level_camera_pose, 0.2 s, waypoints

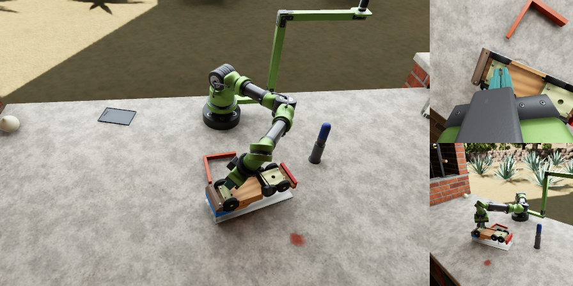R 55 806 605, -33 92 22, 59 2 81, 6. Camera 1685, 0 71 70, 100 -1 0
R514701401467592522559502581006

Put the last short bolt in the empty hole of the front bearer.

R514702401467592522559502581000
